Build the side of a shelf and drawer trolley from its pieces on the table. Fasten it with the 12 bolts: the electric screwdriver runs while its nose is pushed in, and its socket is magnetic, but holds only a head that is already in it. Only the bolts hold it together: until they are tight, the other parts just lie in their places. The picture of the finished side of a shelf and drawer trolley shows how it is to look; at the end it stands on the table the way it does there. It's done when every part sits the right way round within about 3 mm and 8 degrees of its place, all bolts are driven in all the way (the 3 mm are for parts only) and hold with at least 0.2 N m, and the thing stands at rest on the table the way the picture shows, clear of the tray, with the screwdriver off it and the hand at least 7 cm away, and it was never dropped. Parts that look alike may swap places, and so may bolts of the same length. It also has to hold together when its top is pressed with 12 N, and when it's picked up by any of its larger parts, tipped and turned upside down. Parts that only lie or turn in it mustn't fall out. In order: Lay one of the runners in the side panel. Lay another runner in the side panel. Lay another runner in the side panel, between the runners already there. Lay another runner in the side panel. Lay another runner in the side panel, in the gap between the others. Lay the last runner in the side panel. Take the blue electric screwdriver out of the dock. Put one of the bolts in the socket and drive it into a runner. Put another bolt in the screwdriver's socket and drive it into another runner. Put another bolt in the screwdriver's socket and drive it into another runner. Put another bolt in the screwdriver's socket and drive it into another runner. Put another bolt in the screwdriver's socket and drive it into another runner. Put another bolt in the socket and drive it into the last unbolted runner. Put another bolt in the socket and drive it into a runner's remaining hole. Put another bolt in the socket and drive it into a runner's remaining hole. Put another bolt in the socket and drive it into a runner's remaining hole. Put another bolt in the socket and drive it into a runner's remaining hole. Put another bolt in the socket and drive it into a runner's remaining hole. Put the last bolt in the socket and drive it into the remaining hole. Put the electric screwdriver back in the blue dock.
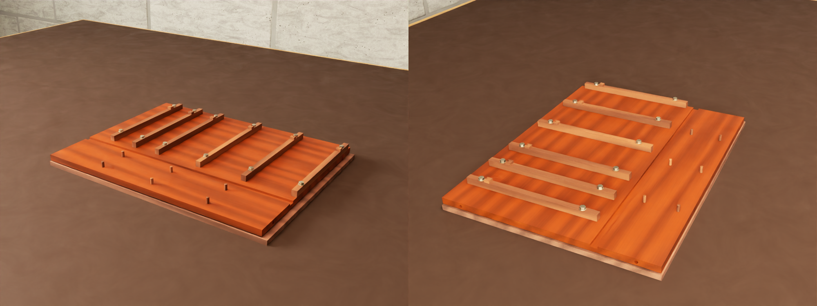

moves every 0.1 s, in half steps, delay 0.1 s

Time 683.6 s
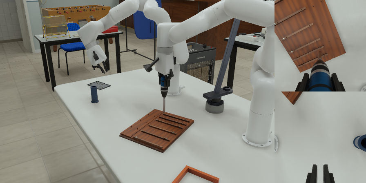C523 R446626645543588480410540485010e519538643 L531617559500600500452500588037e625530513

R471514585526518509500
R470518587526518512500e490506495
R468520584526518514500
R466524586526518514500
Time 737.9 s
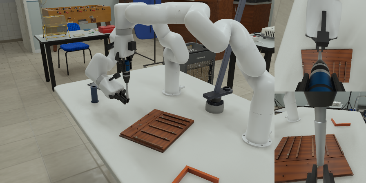C523 R482637556569538439434500425010e512546630 L485594553501600500560500580037e582549517

hold
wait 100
R488494511
R474486522502500499500
R471484525517508493500
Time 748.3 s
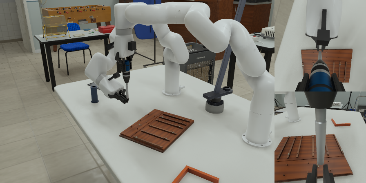C523 R479636558569538439433500425010e512546631 L485594553501600500560500580037e582549517

R486490515539516484500
R503498500554524479500 L512496487
R512506492562532477500 L525496468
R524508484564534476500 L537494446
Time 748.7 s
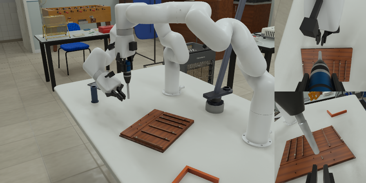C523 R479635559565550443425534444010e517543631 L487594550501600500560500580037e586546515

R522506483564536478500 L551498434
R521506484562540480500 L560498426
R521506484559542482500 L563498423
R521508484559546482500 L563498420500500500500
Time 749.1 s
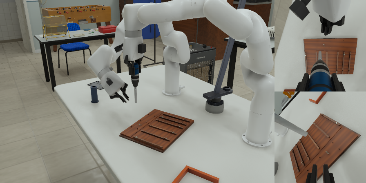C523 R483637556560562450423561482010e522540630 L497594537500600500560500580037e597538510

R521508481559548485500 L563498415
R522508483558550487500 L559496416
R521506484556552488500 L559500416
R522508486553556491500 L559500416
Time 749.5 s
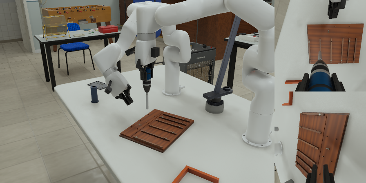C523 R487638552552575459434566537010e529537630 L510594520500600500561500580037e614531509

R522506483550556493500 L559496419
R522506483547558493500 L562496422
R522506486547560493500 L563496420
R522508486547562496500 L563500420
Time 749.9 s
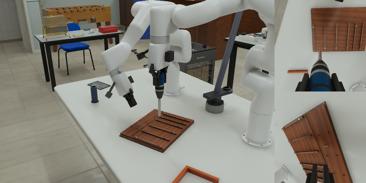C523 R491640549542585469463548580010e535535630 L523594502500600500561500580037e628529510

R524508484545562500500 L559498424
R522508486542566503500 L557498423
R521508487538566504500 L556498424
R519518486535562504500 L556498427
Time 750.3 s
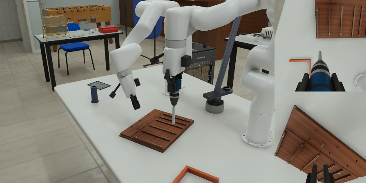C523 R496642546531593481506518598010e539534629 L535594486500600500560500580037e638529512

R524534482531556505500e515508471 L555496430
R525556486522540504500 L545494445
R519570491508520503500 L531496462
R511570498504508502500 L517498480
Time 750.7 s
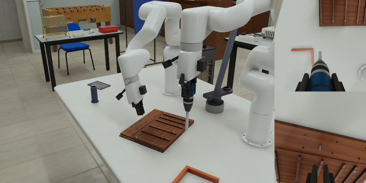C523 R501650543523597490539500592010e541536624 L546594473500600500561500580037e644530514

R510548494
R503522495
hold
hold
